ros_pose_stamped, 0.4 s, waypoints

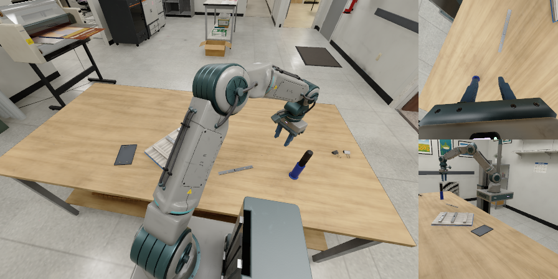R -282 -467 264, 0 0 -100, 64 -77 0, 45. Base. Head -80 47. Camera -62 71 785, 12 -67 -73, -98 -17 0
pose: {position: {x: -0.2817, y: -0.4674, z: 0.2637}, orientation: {x: 0.940, y: 0.341, z: 0.001, w: 0.002}}
gripper: {position: 0.0454}
base: {forward: 0.0000, left: 0.0000, turn_left: 0.000}
head: {pan: -1.395, tilt: 0.816}

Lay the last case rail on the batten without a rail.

pose: {position: {x: -0.1665, y: -0.4630, z: 0.1495}, orientation: {x: 0.970, y: 0.243, z: 0.003, w: 0.002}}
base: {forward: -0.0001, left: -0.0001, turn_left: 0.000}
